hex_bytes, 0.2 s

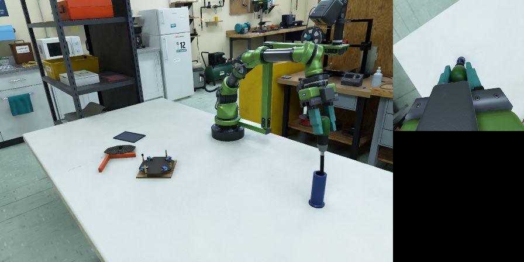R 350 330 756, 14 93 -35, -94 1 -35, 36. Camera 590, -2 38 92, 100 6 0

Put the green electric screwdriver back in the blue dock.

8427FA81E800800800FFF
